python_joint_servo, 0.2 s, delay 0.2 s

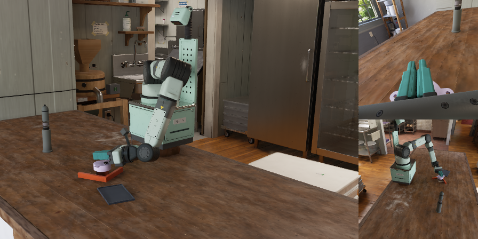R joints -64 78 -22 98 -54 66 -18, 413 98 89, 49 -86 -16, -87 -50 2, 6. Camera 1214 1442 597, -66 -71 -23, -74 68 1
arm.servo_j([-1.120, 1.361, -0.381, 1.710, -0.951, 1.144, -0.308])
arm.gripper.move(0.006)

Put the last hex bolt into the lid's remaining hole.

arm.servo_j([-1.118, 1.374, -0.378, 1.699, -0.949, 1.145, -0.305])
